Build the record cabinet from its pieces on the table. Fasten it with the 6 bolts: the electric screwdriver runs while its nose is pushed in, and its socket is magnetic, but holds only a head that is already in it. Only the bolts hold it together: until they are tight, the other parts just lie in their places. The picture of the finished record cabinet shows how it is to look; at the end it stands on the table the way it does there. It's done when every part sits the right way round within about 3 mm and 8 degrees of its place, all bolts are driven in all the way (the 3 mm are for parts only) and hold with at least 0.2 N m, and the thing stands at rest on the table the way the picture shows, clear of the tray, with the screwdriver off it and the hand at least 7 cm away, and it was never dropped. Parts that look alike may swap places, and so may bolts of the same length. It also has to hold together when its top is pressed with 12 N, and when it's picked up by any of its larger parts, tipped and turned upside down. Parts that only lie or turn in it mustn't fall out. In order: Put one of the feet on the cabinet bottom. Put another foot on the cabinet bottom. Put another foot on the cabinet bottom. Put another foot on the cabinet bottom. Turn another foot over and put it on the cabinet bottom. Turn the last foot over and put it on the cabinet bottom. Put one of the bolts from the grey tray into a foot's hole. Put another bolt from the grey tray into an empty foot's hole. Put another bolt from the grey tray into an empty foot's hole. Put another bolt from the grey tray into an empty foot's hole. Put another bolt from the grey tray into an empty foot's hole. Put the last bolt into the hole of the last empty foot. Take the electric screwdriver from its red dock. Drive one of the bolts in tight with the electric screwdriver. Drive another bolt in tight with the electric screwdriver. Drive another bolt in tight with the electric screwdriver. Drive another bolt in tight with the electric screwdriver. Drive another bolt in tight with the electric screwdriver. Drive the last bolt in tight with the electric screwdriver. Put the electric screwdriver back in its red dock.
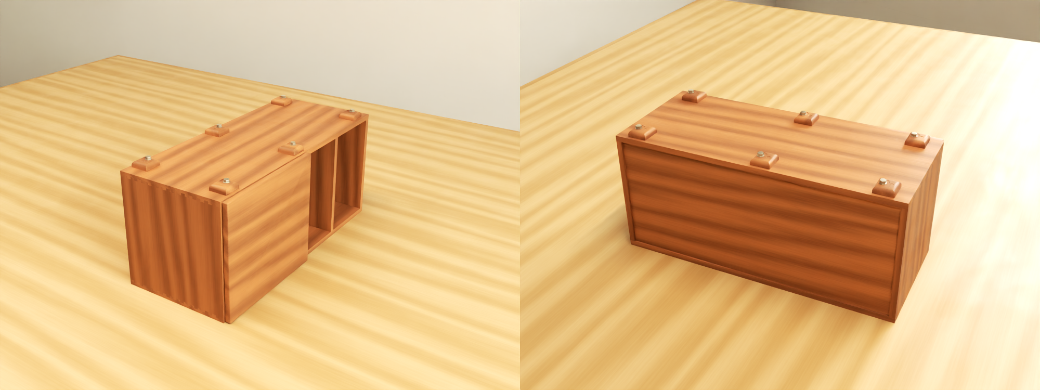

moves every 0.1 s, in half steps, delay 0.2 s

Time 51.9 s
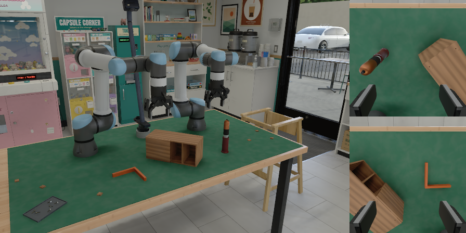C519 R482608568500600500415500448085 L558610621500600500415499448086

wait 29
R493508495
R481518488
R467530478
R454540471
R443550464
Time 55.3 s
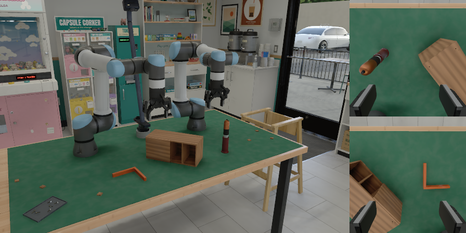C519 R479611566500600500415500448085 L558610621500600499415499448086

R433560455500500500460
R428562454500500500460
R426564455498500501460
R427562456498500501483
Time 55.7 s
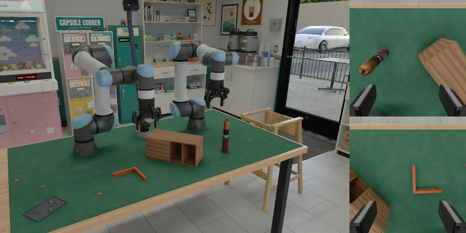C519 R466622557500600500415500448072 L558610621499600499415499448086

R428562454
R427562452
R425562453
R427562456
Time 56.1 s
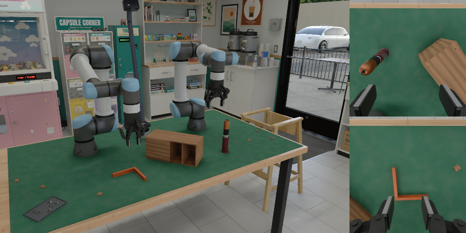C519 R450636547500600500415500448040 L558610621499600499415499448086

R429564455
R428564454
R428562454
R431560456
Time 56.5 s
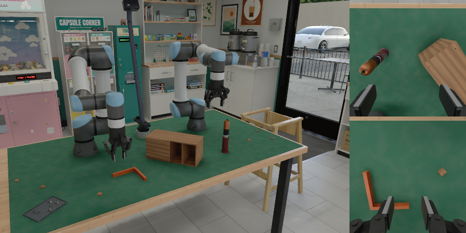C519 R434650537500600500415500448040 L558610621499600499415499448086

R438556459
R449546467
R459536473
R468528479
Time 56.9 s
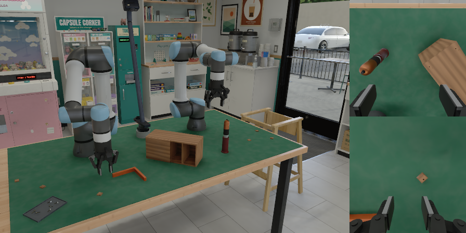C519 R420662529500600501415500448040 L558610621500600499415499448086

R478520485
R489510493
hold
hold
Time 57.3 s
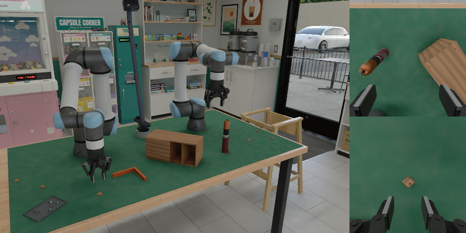C519 R414668524500600500415500448040 L558610621500600499415499448086

hold
R500500500
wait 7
R500500500500502500494
R500504500500508500500
R500510500500516500500
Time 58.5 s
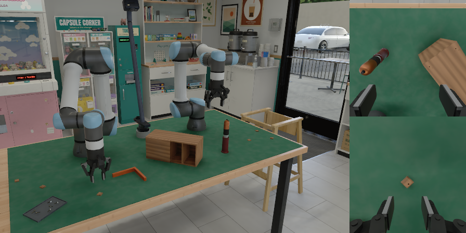C519 R414668524500600500415500448040 L558610621500600500415499448086

R502518499500528500500
R502526499500540500500
R500534500500550500500
R500536500498556501500
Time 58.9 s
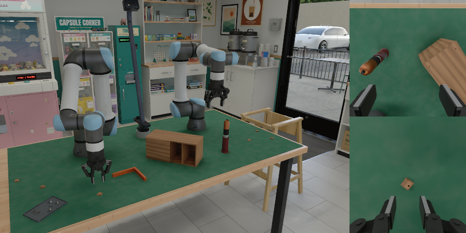C519 R414671524500600500407500463034 L558610621500600499415499448086

R501534502498554501500
R502530499499548498500
R502526499499542498500
R500522500500532500500
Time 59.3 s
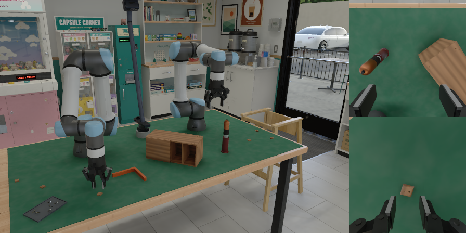C519 R414678524499600499400499502034 L558610621500600499415499448086

R500518500500518500500
R500516500500508500500
R500510500
hold
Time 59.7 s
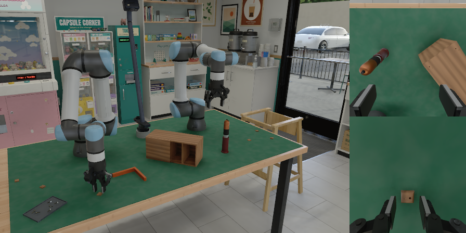C519 R414683524500600500402500522034 L558610621500600499415499448086

hold
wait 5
R500500500500502500500
R500504500500504500500
R500508500
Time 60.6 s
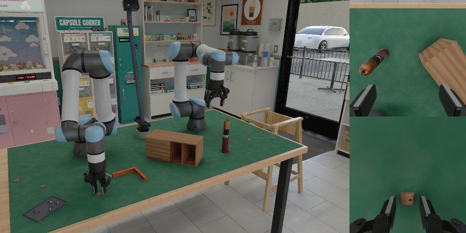C519 R414684524500600499403500522034 L558610621500600500415499448086

R500508500500502500500
R500506500
R502506499
R502506499
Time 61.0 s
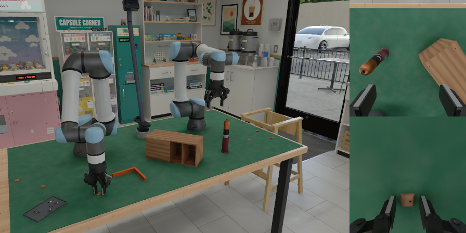C519 R414685524500600500403500524034 L558610621500600500415499448086

R500504500
R498504501
hold
R500500500
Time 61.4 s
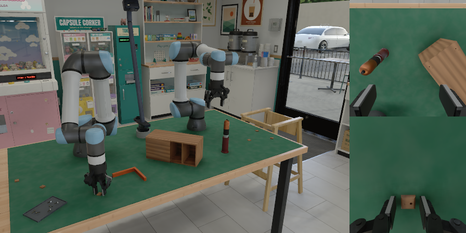C519 R414686524500600499403500525034 L558610621500600499415499448086

hold
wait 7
R499500498500500500489
hold
R498502501
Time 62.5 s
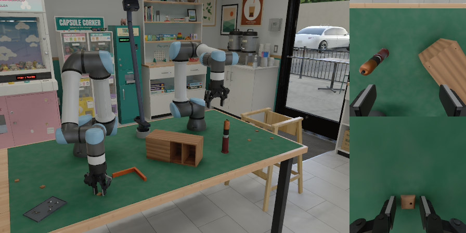C519 R414686524500600499403500524034 L558610621500600500415499448086

hold
R500502500500500500497
hold
R500502500500500500493
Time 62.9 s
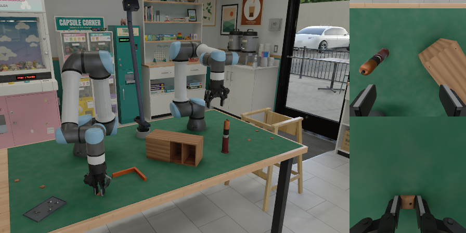C519 R414686524500600499403500525023 L558610621500600499415499448086

hold
hold
R500502500500500500504
R500496500
R500484500
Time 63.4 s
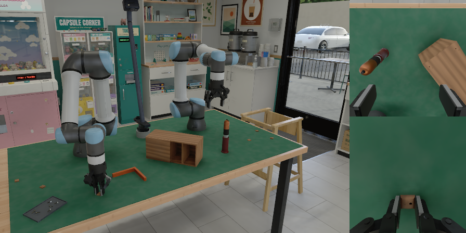C519 R414686524500600499403500525020 L558610621500600499415499448086

R503468505500494500500
R511454512500482500500
R523448524500466500500
R539450540501450502500
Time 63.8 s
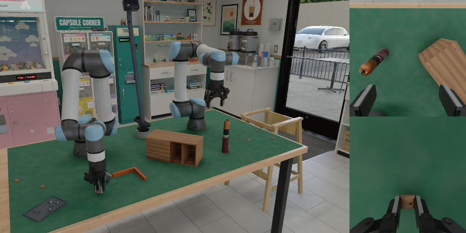C519 R415681525500600499402500521020 L558610621500600500415499448086

R550456552501442502500
R554458559500438500500
R556462562502436499500
R556464562502436499500
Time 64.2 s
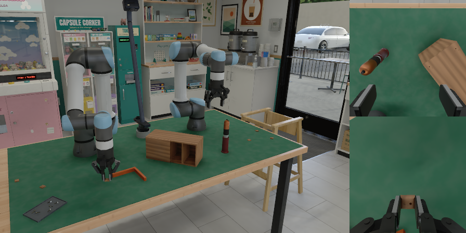C519 R423671534499600499401499484020 L558610621500600500415499448086

R556468562502438499500
R558468561502438499500
R561468562502436499500
R559470563502438499500
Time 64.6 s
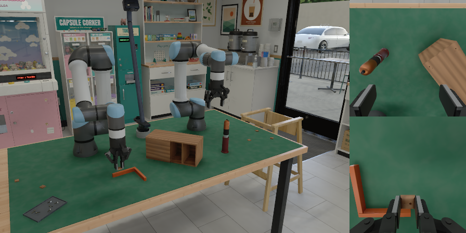C519 R436663548500600499420499440020 L558610621500600500415499448086

R559472563502438499500
R559472563500438500500
R560472565500436500500
R557472564502438499500
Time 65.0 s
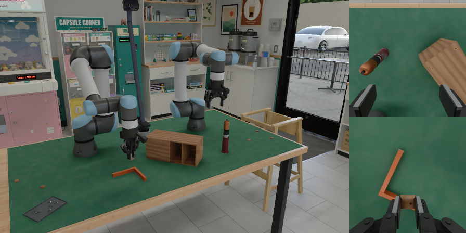C519 R449657561500600499457499410020 L558610621500600500415499448086

R558474566502438499500
R560474565502436499500
R562476564502436499500
R563476566502436499500
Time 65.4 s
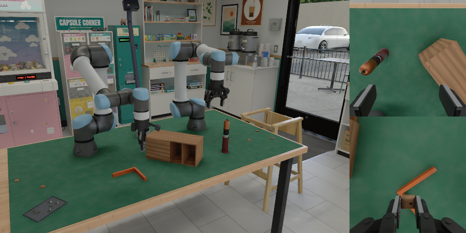C519 R461651575500600499503499400020 L558610621500600500415499448086

R561478567500438500500
R558480566500438500500
R558482566502438499500
R559484563502438499500
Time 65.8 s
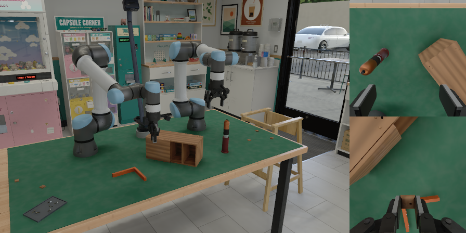C519 R475646590500600499549499413020 L558610621500600500415500448086

R557488560502442499500
R552492555502448499500
R546500548502454499500
R534508536502462499500
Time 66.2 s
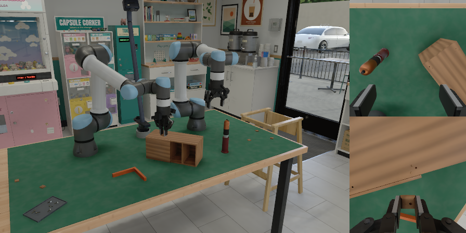C519 R487642603500600499582500442020 L558610621500600500415500448086

R523516524502474499500
R510520510
R501518502500496500500
R499508498
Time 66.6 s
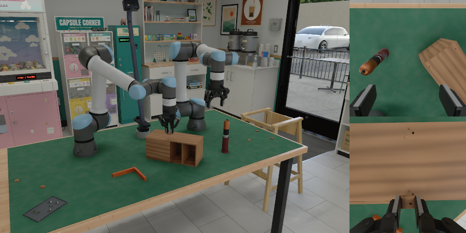C519 R494644610500600500593500464020 L558610621500600500415499448086

hold
hold
R500500500
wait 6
R500502500
R501504497
R500506496
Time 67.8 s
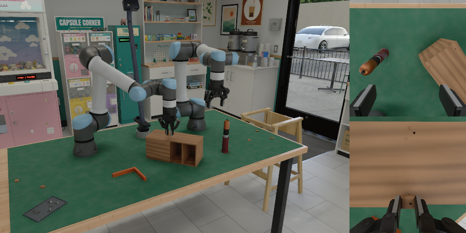C519 R494646610500600500594500465020 L558610621500600500415499448086

R500508496
R502508496
R502506496
R502506495
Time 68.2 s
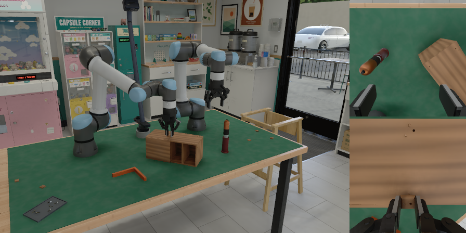C519 R494647610500600500594500465020 L558610621500600500415499448086

R502508495
R501508497
R499506498
R499506498
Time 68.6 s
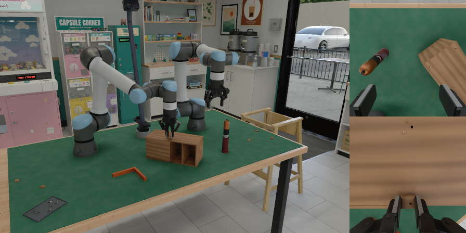C519 R494649609500600500594500465020 L558610621500600499415499448086

hold
R500504500
R500504500
R500504500
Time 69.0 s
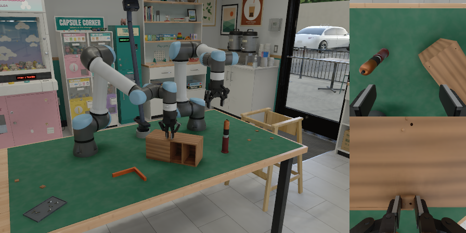C519 R494650608500600500594500465020 L558610621500600499415499448086

R500504500
R500504500
R500504500
R500504500
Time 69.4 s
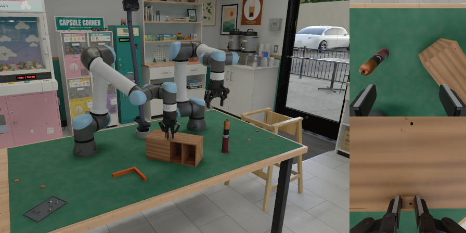C519 R494651608500600500594500465020 L558610621500600499415499448086

R500506500
hold
R500500500
hold
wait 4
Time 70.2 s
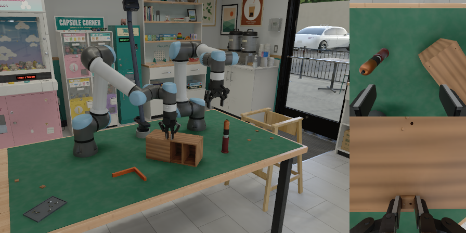C519 R494651608500600500594500465020 L558610621500600500415499448086

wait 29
R500500500500500500514
R500500500500500500512
hold
hold
R500498500
R500488500
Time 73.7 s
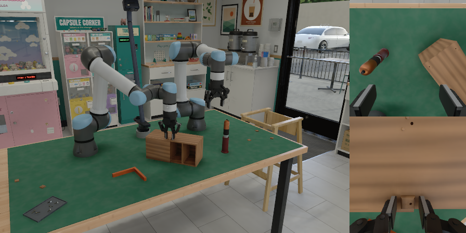C519 R494651608500600500594500465032 L558610621500600500415499448086

R500474500
R485464495500502500500
R466462485500504500500
R440474472500504500500
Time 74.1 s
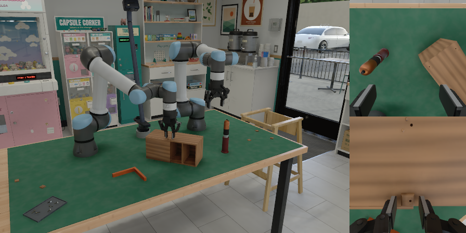C519 R494649608500600500594500465032 L558610621500600500415499448086

R419490463500506500500
R407500458501508502500
R406506457501508502500
R404510456500506500500
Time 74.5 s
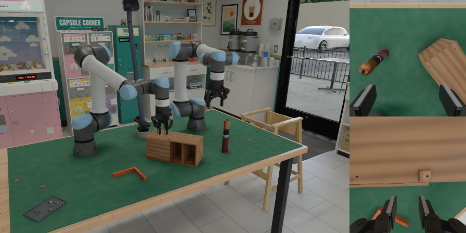C519 R482643603501600500592499462032 L558610621499600499415499448086

R405512458498506501500
R406512457499506503500
R406514457499508503508
R406514457499508503500
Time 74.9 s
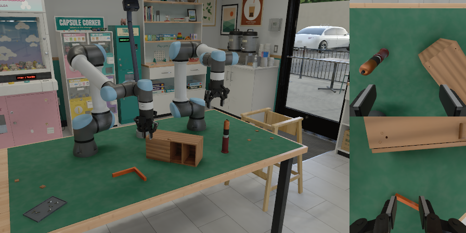C519 R461645594501600500590499457032 L558610621499600499415499448086

R406514457499506503500
R406514457499506503500
R405516458498508501500
R404518456498508501500
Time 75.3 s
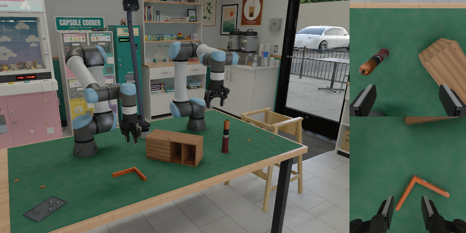C519 R441648584501600501588500452040 L558610621499600499415499448086

R407518458499508503500
R406518457499508503500
R405518455499506503500
R404518456499506503500
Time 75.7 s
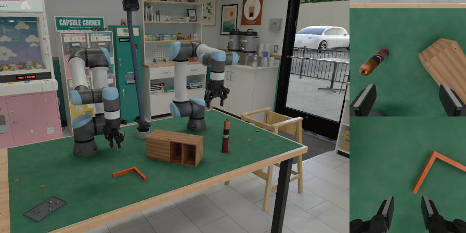C519 R420652575501600500585499447040 L558610621499600499415499448086

R404518456499506503500
R405518455499508503500
R405518455499508503500
R404520456499508503500
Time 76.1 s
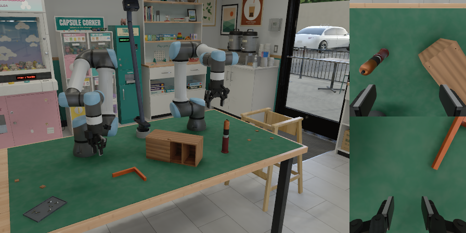C519 R400656566501600501582500443040 L558610621500600499415499448086

R406520457499506503500
R408518456499506503500
R405520455498508501500
R406518457498508501500
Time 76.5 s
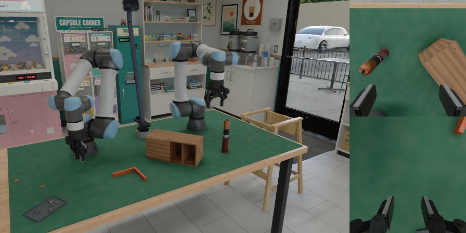C519 R380660557501600501579500439040 L558610621500600499415499448086

R407518458499506503500
R412518458499506503500
R421516462499506503500
R428516467499506503500
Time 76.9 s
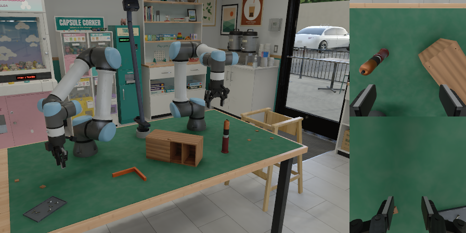C519 R359664547501600501576500435040 L558610621500600499415499448086

R440512472
R456510479498504501500
R470506483
R483504491
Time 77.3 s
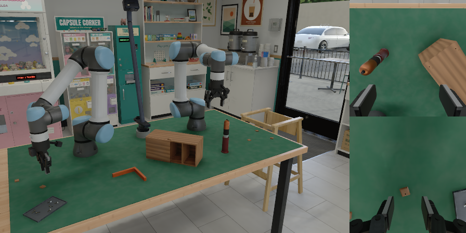C519 R344667541501600501573500432040 L558610621500600499415499448086

R494502497
hold
hold
hold
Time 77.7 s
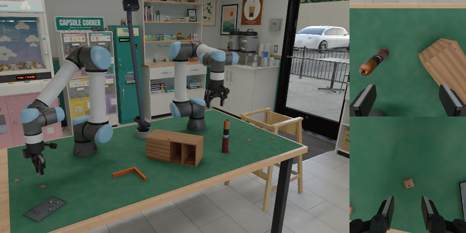C519 R340668538500600500572500431040 L558610621500600499415499448086

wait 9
R500502500500504500494
R500506500500512500500
R500510500500524500500
R500514500500534500500
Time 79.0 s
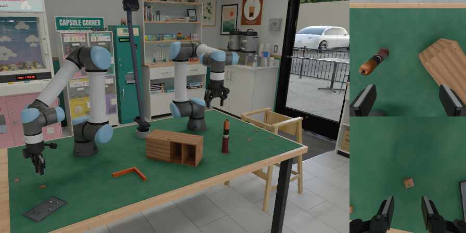C519 R340668538500600500572500430039 L558610621500600500415499448086

R501518502500546500500
R502522499500556500500
R502524499500560500500
R502524499500562500500
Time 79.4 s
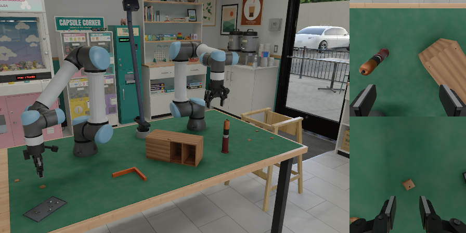C519 R340671538500600500552500415034 L558610621500600499415499448086

R502524499500562500500
R501524497500562500500
R500522500500558500500
R500522500500554500500
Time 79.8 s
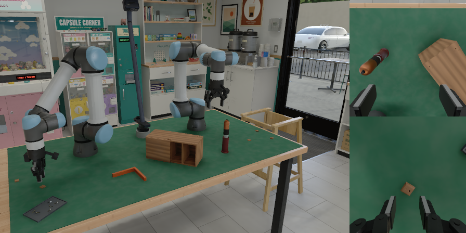C519 R340676538500600500508500400034 L558610621500600499415499448086

R500518500500544500500
R503514501500536500500
R500512500501526502500
R500514500500514500500
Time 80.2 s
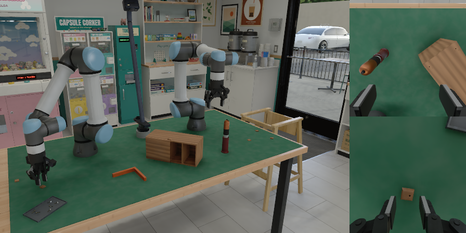C519 R340681538500600500469500405034 L558610621500600499415499448086

R500512500
hold
hold
R500500500
